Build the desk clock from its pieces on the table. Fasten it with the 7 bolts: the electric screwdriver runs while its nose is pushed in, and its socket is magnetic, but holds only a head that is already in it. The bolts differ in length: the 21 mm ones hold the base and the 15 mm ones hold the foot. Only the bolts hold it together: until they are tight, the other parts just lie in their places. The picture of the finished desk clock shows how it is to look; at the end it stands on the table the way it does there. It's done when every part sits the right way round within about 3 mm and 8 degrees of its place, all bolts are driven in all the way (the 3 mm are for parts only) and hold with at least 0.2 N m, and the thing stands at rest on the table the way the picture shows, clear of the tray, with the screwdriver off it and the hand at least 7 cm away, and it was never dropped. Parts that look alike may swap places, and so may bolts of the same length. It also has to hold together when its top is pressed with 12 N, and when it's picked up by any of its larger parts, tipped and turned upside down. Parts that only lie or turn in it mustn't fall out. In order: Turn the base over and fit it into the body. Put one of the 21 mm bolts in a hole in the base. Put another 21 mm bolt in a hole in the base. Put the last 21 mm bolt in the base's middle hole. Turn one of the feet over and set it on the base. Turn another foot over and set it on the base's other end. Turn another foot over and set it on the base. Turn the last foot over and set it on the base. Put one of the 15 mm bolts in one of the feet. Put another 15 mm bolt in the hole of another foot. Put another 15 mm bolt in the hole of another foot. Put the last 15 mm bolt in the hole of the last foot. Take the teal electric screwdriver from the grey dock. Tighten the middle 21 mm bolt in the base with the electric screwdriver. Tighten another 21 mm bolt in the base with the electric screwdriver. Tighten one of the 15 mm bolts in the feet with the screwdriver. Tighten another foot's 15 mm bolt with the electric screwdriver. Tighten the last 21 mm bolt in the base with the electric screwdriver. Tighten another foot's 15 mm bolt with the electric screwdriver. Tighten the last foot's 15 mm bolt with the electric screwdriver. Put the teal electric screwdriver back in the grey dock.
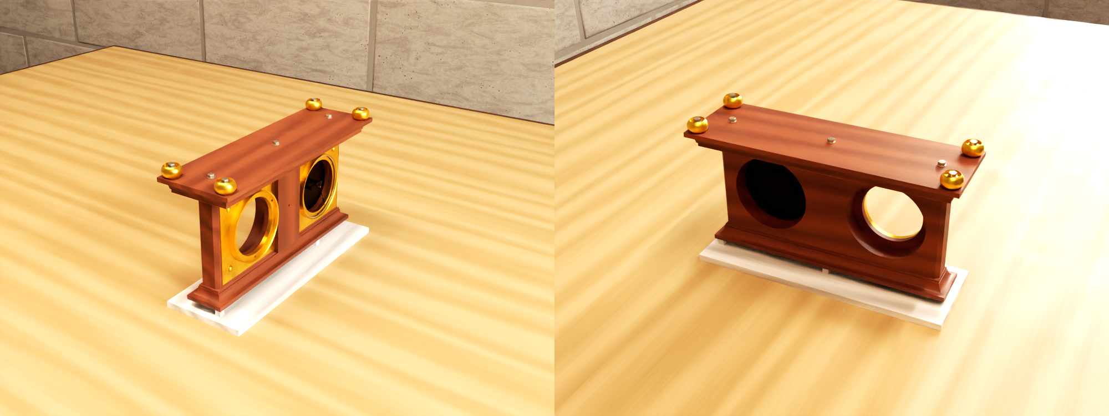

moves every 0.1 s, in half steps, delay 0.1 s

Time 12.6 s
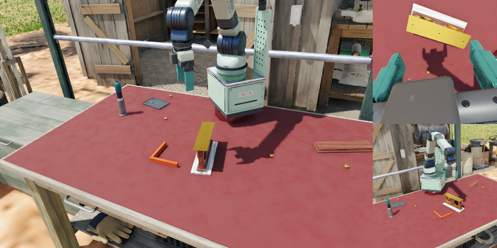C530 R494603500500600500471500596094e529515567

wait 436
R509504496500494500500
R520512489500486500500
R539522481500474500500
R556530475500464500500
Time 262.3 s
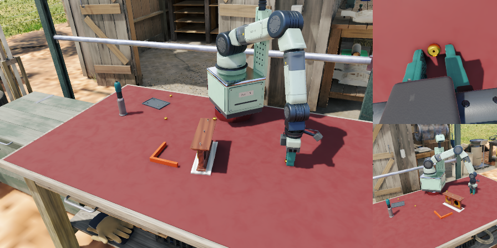C530 R595690489500600500524500597025e589562530

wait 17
R500500500500500500497
hold
hold
R500500500500500500497
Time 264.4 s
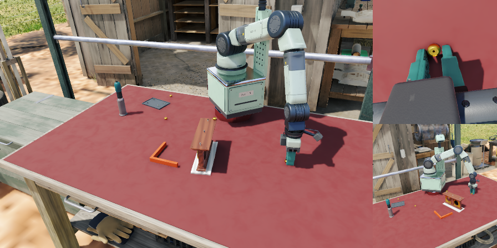C530 R595690489500600500524500597022e590562530

hold
R500500500500500500497
hold
R500500500500500500497
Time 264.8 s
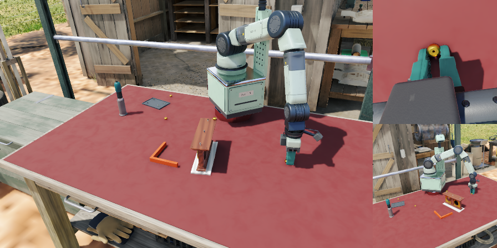C530 R595690489500600500524500597017e589562530

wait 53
R500496500
R500494500
R498486500
R496478499
R490464494e485472508
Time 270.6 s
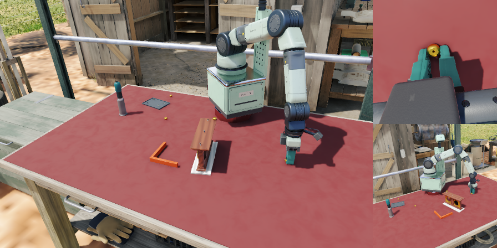C530 R595689489500600500524500597017e589560531

R484450492
R472434486
R463422482500498500500
R454414480
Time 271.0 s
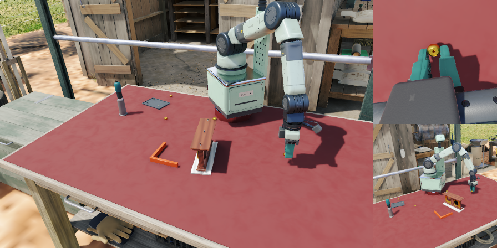C530 R592679487500600500523500597017e586553533

R450410479500498500500
R446410480
R446414480500498500500
R438428480500496502500
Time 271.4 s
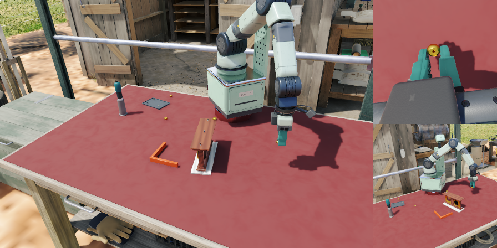C530 R581660483501600500522500598017e578541538

R429442480
R417462480502496500500
R409478478
R403492482500496500500
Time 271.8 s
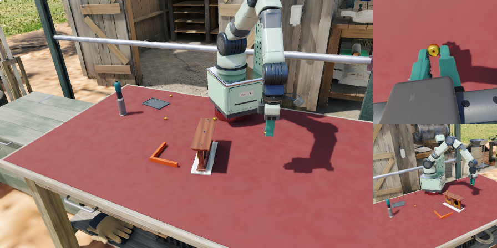C530 R566647479500600500520500598017e569535540

R398500487
R389500489500496500500
R393500492500496500500
R390502497500496500500
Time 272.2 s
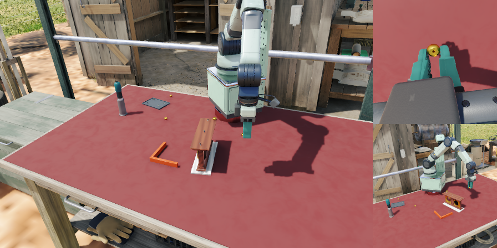C530 R545646475500600500517500599017e557536537

R392504503498496500500
R401512507498496500500
R416522509
R436530509500498502500
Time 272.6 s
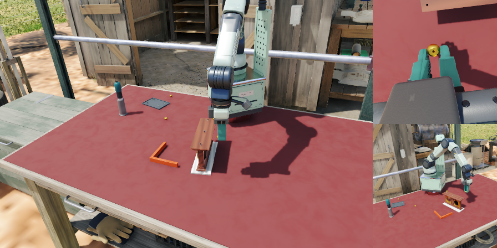C530 R523647476501600500514500599017e544537535

R458530506
R476524504500498500500
R488514503
R498508500
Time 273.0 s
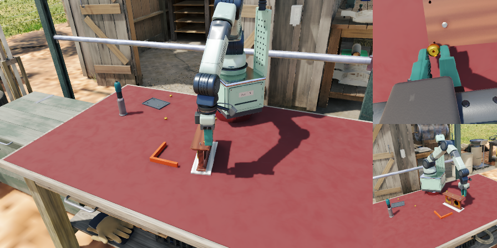C530 R512653477500600500513500599017e538541533

R500502500
hold
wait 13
R500502500
R502504500
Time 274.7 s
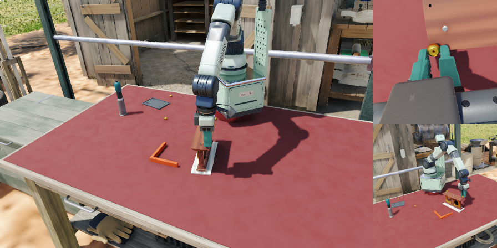C530 R512654477500600500513500599017e537542533

R504508499
R506510499
R506510501
R504510501
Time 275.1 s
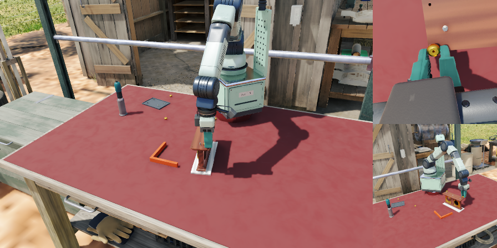C530 R513655477500600500513500599017e538542532

R502512500
R502510500
R500508500
R500506500
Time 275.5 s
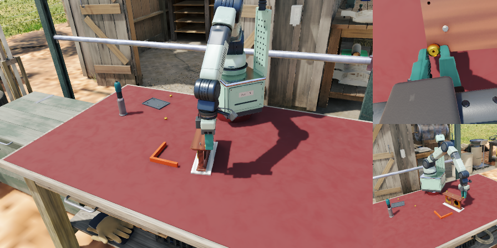C530 R513658477500600500513500599017e538544532

R500504500
R500500500
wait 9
R500500500500500500509
hold
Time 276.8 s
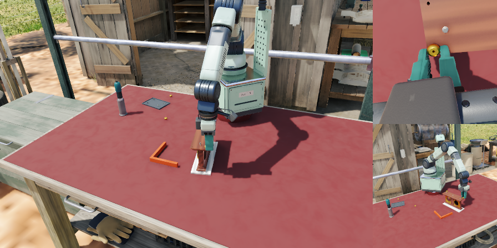C530 R513658477500600500513500599017e538544531

hold
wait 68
R500498500
R500494500
R500488500
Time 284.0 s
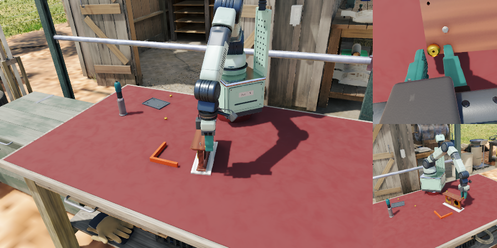C530 R513658477500600500513500599026e538544531

R498480500
R489470507500502498500
R477462516499504496500
R459460528500504492504
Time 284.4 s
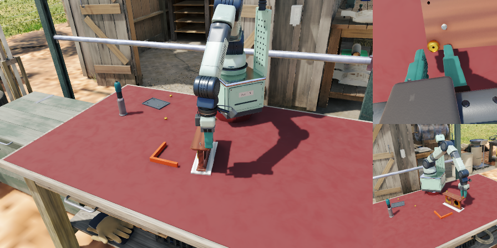C530 R512654478501600500513500599026e537541533

R441466545499506488500
R423474559498510484500
R413484574496512482500
R412494582495512481500
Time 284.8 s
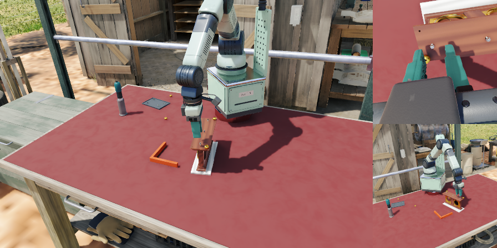C530 R501647486509600498518500598030e527536541

R419498583495512481500
R419500591495512481500
R427500593495512481500
R433500598495514481500
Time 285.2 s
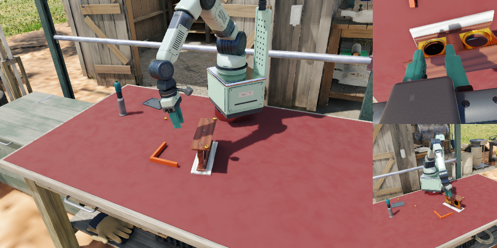C530 R483646504522597493527500596030e511533551

R442500594493512481500
R446502601493512481504
R452500602493512481500
R458498600493512481500
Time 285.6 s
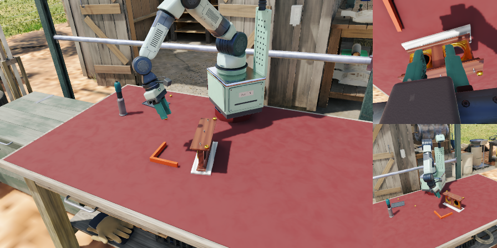C530 R470646525535593486536500593030e498533564

R463500603492512481500
R471502603492512481500
R478500600492512481500
R482500601492514481500
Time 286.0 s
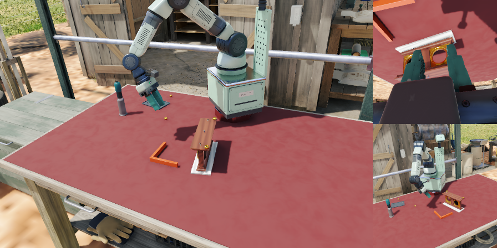C530 R462646547545586477544501590034e488535578

R487502602492514481500
R494508596492512483500
R498518589491510486500
R503536583491510486504
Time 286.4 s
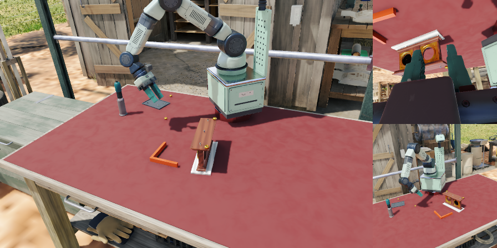C530 R459646567553578467553500585034e481538591

R506556570493508487500e458552541
R507574564493508487500
R507590558493508489500
R510592551494508491500
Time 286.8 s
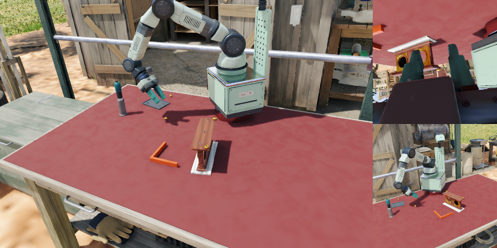C530 R460657583558570459558500581038e472549601

R510586543494506493500
R508572535495504495500
R505554523497502497503
R503536514
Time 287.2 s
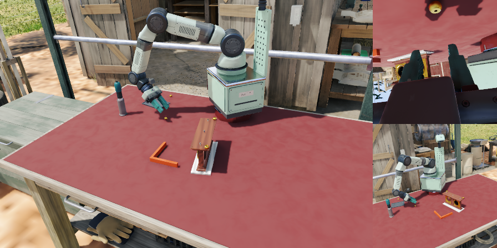C530 R462675593560564453562500579038e464565610

R501520506
R500508502500502500497
hold
hold
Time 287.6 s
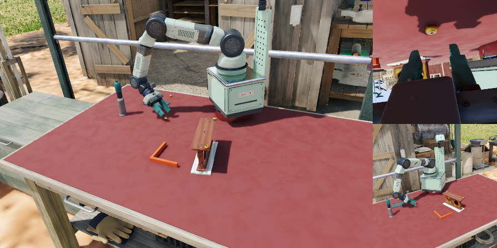C530 R463681595560564452562500578038e463570612

hold
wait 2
R500500500500498500503
hold
R500500500500500500500
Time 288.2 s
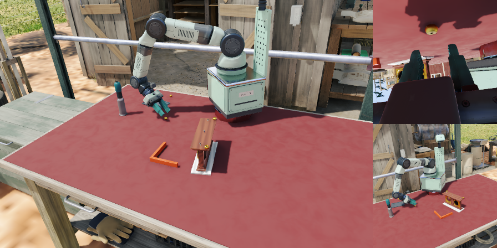C530 R463680595560564452562500578038e463570612

R500500500500502500497
hold
hold
hold
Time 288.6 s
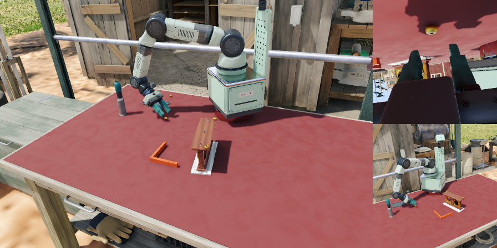C530 R463680595560564451563500578038e463570612

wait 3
R500500500500500500503
hold
hold
R500502500500500500497
R500510500
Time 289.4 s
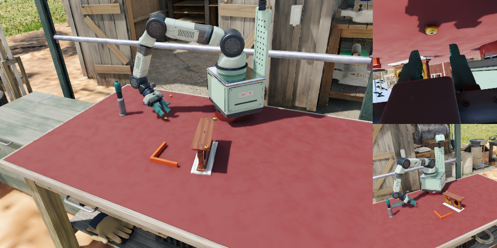C530 R463680595560564451563500578040e463570612

R500518500
R502526500500500500497
R500530500
R500524500500500500497
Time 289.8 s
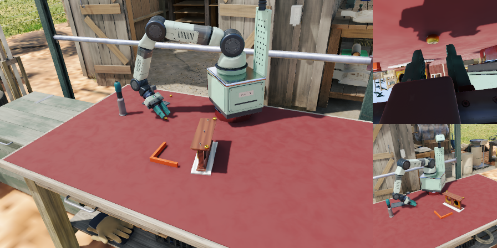C530 R463685595560564451563500578032e462573612

R500516502
R500508500500500502497
R498502500
hold
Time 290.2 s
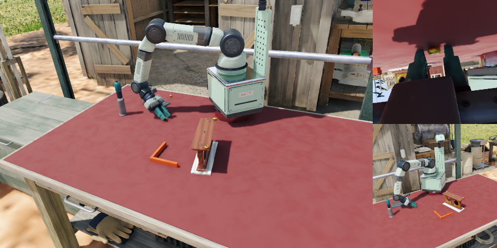C530 R463688595560564452563501578026e461576613

hold
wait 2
R500500500500500500503
hold
R500500500500500500497
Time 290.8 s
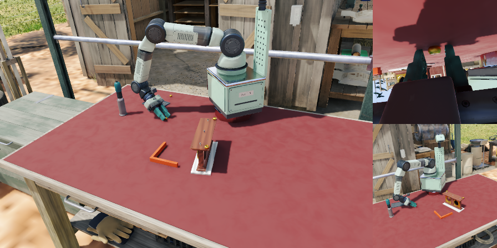C530 R463688595560564452563501578029e461576613

hold
hold
R500500500500500500497
hold
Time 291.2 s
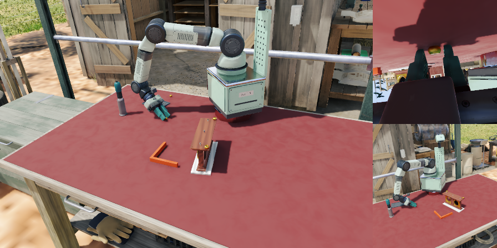C530 R463688595560564452563501578022e461576613

R500500500500500500497
hold
R500500500500500500497
hold
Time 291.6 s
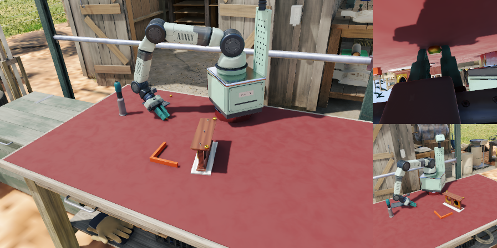C530 R463688595560564452563501578017e461576613

hold
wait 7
R502500500503500503500
R502500500508500508500
R503498497517500519500
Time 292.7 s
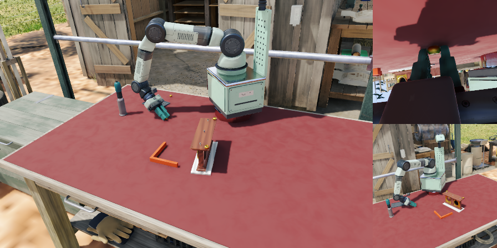C530 R463688595558566453563501578017e461576612

R503498497523500529500
R503498497529500536500
R503500497532500540500
R503502495532500542500
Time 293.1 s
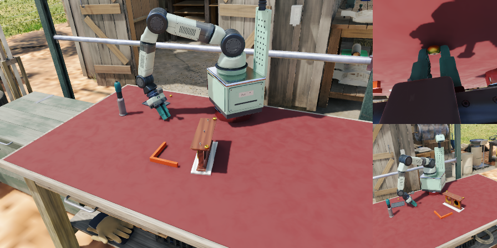C530 R464688594542584466563500578017e465563606

R503502497532500542500
R503502497534500541500
R502504500531500538500
R503504497526498531500
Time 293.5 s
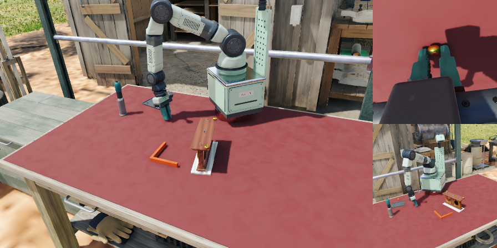C530 R465688593514598488563500578017e471551598

R505502497518500523500
R508502492509500512500
R510504491
R510504491502500501500
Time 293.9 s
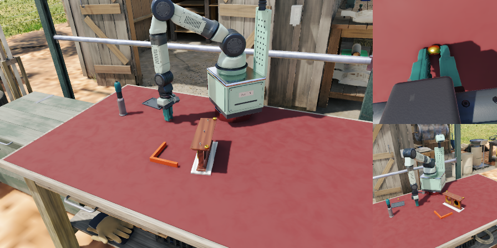C530 R466689592500600499562501578017e472549597

R511504493
R511504493
R509504494
R508504492
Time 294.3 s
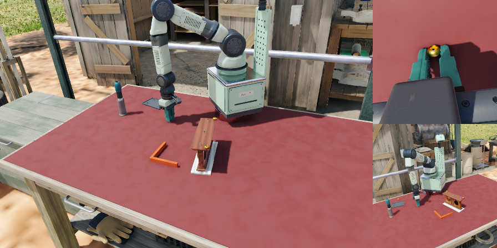C530 R468689591500600500562500578017e472549596

R509504494
R507504494
R505502497
hold
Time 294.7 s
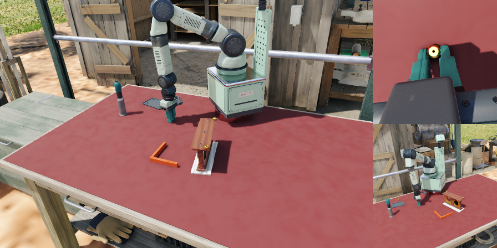C530 R470690589500600500562500578017e472550596

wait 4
R500500500500500500508
hold
hold
hold
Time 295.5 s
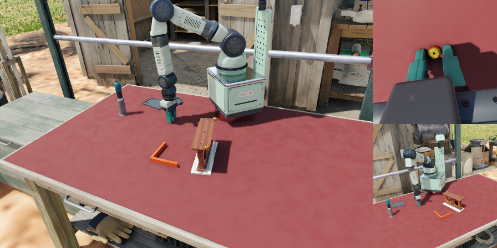C530 R470690589500600500562500578025e472550596

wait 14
R500500500500500500497
hold
hold
R500500500500500500497
R500500500500500500497
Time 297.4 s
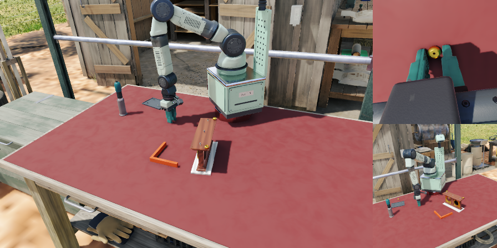C530 R470690589500600500562500578021e472550596

hold
R500500500500500500497
hold
R500500500500500500497
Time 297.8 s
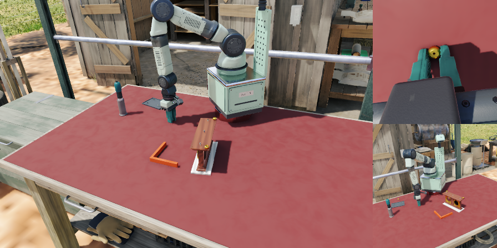C530 R470690589500600500562500578017e472550596

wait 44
R500498500
R500494500
R500486500
R500478498500498500500
R498462490500492500500
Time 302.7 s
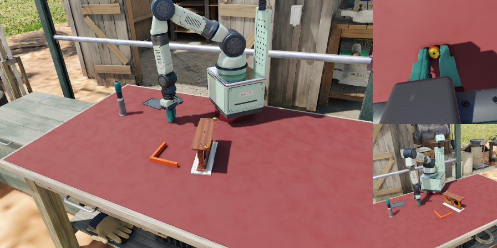C530 R470688589500600500562500578017e472549596

R493446481500484500500
R491428469500476500500
R488414460500470500500
R487408452500466500500
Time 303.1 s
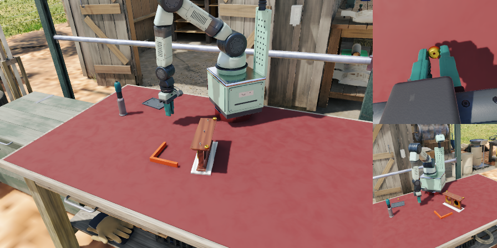C530 R468675584500600499551501586017e482538586

R486402448500462500500
R487406445501458498500
R486416440502456500500
R488432431500450500500
